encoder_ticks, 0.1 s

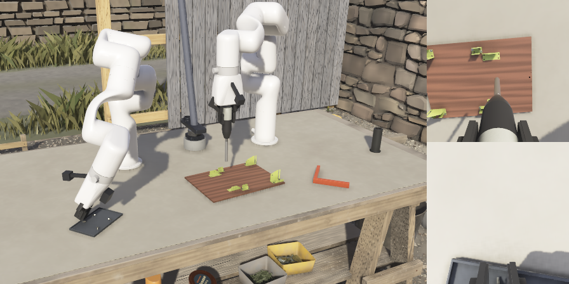R joints 6 27 -29 120 -20 48 125, 463 -576 45, -31 -37 -87, -76 65 0, 16. L joints 53 11 -7 94 1 74 46, 427 -60 280, 0 0 -100, 0 -100 0, 34. Camera 1772 -748 765, -84 40 -36, 43 91 1
2120,2356,1722,3411,1821,2595,3467,16,2647,2179,1973,3120,2062,2895,2568,34

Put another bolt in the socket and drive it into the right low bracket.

2121,2355,1722,3411,1820,2594,3466,9,2647,2178,1973,3119,2062,2896,2568,20
